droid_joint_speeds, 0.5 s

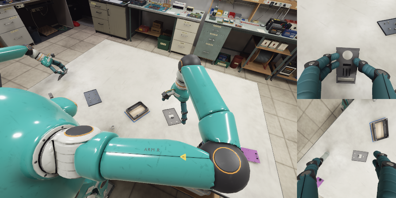R joints 66 102 -45 110 106 -93 -20, 376 -423 1052, 0 0 -100, 64 76 0, 126, tips 0 -75 146, 12 74 147, -12 74 147. L joints 43 75 -44 60 125 -60 12, 526 484 841, 37 -50 -79, -81 -59 -1, 34, tips 0 26 145, 12 -25 146, -12 -25 146. Torso joints 475. Base. Camera -31 -422 1530, 64 20 -74, 38 -92 8

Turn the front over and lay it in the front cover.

[0.00, 0.00, 0.00, 0.00, 0.00, 0.00, 0.00, 0.00, 0.000, 0.000, 0.000, 0.000, 0.000, 0.000, 0.000, 0.000, 0.000, -0.54, -0.02, 0.47, 0.18, 0.53, 0.37, -0.23, 0.85, 0.000, 0.000, 0.000, 0.000, 0.000, 0.000, 0.000, 0.000, 0.000, 0.000, 0.000, 0.000, 0.000]
